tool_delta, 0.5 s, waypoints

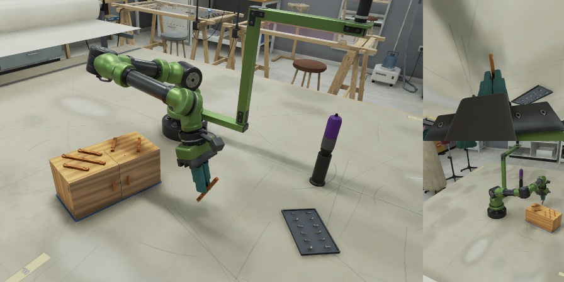R 12 513 643, 22 96 -18, 64 0 77, 6. Camera 1348, 3 51 86, 100 -6 0

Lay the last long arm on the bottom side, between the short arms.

R514486504496446495499
